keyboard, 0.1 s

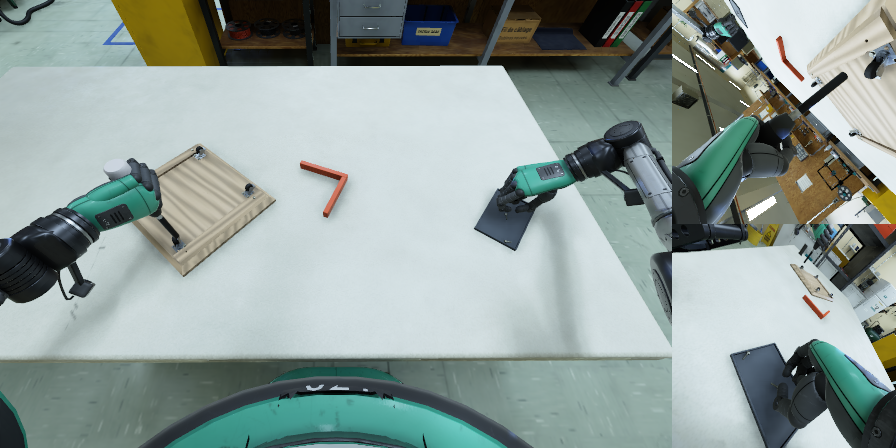R 402 535 382, -7 100 0, -100 -7 2, 2, tips 18 34 106, 18 59 108, 6 44 74, -10 40 66, -22 39 60. L -341 368 350, -26 9 96, -95 -17 -25, 0, tips 35 -64 102, 20 -38 67, 6 -37 67, -9 -33 62, -22 -32 59. Base. Head 0 52. Camera 561, 0 84 54, 100 0 0

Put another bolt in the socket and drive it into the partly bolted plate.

R> a1 e5 x1
